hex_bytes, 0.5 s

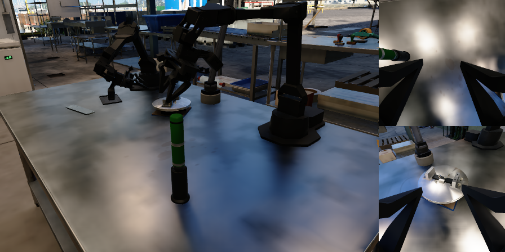R -199 315 1163, 87 47 15, 17 1 -99, 64. L -65 208 693, -40 92 -1, -35 -14 93, 60. Camera 438, -1 40 92, 100 3 0

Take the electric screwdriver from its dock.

80080080080080080009162F3176399268F9A7A15E
